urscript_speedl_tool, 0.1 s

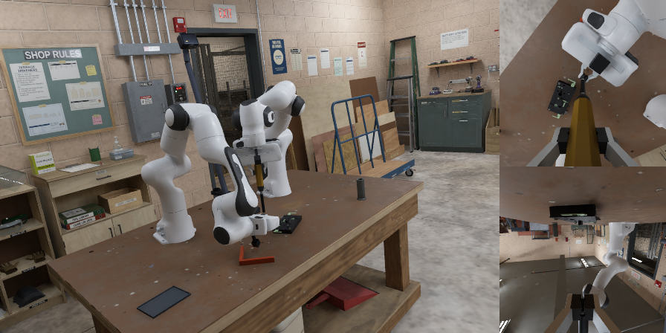R -13 524 1417, 54 12 83, -84 0 55, 3. L -8 332 1425, 0 100 0, -100 0 -3, 28. Camera 643, -3 21 98, 99 13 0

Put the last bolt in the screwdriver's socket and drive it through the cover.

speedl(in_tool([-0.013, -0.003, -0.002, 0.00, 0.00, 0.00]), a=5) # right
rq_move(237) # right
speedl(in_tool([0.000, 0.000, 0.000, 0.00, 0.00, 0.00]), a=5) # left
rq_move(255) # left
